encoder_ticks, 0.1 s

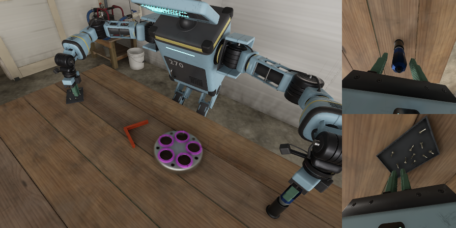R joints 121 70 -105 88 -89 76 75, 505 -491 44, 0 0 -100, -84 -55 0, 11. L joints 126 70 -90 59 -91 95 -123, 509 641 166, 0 0 -100, -93 37 0, 60. Torso joints 363. Base. Camera 962 460 713, -63 -39 -67, -56 83 4
3424,2841,852,3046,1035,2910,2898,11,3478,2841,1019,2720,1012,3129,651,60,363,0,0,2048

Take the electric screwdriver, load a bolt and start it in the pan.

3404,2835,850,3037,1031,2890,2903,11,3478,2841,1019,2719,1012,3129,651,60,363,0,0,2048
